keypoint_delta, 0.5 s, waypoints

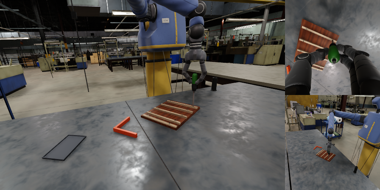R 293 186 778, 2 100 0, 93 -2 -36, 16, tips 0 -20 176, 15 21 178, -15 16 177. Base. Camera 374, -2 31 95, 100 6 0

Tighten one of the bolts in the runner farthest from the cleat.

R500504501513499495487500505t500524489i500477490m500482493 B500501500
